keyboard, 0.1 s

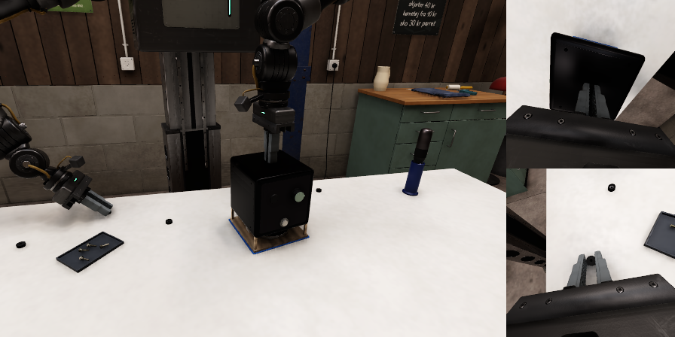R -399 431 694, 69 70 15, 21 0 -98, 17. L 47 245 638, 0 100 0, -44 0 90, 7. Base. Camera 447, 1 40 92, 100 -2 0

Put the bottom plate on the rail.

R> x17 L> a1 w1 x7
